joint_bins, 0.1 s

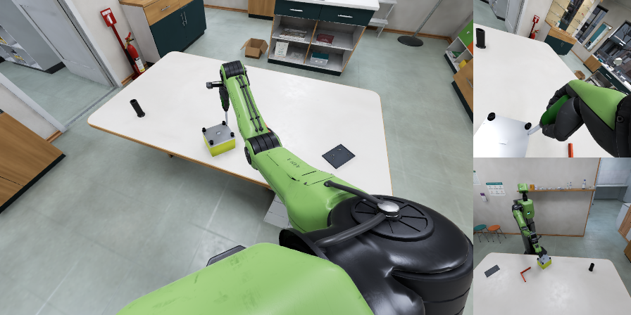R joints 51 6 61 -75 7, 731 -221 998, 0 1 -100, 98 -18 0, 28, tips 16 24 124, 24 66 125, 6 67 126, -10 43 56. Torso joints 762. Base. Head -22 56. Camera 117 -27 1505, 52 -21 -83, -38 -93 0

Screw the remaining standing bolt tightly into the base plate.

128 128 127 129 128 34 128 128 128 128 128 128 128 128 128 128 128 128 128 128 128 128 128 128
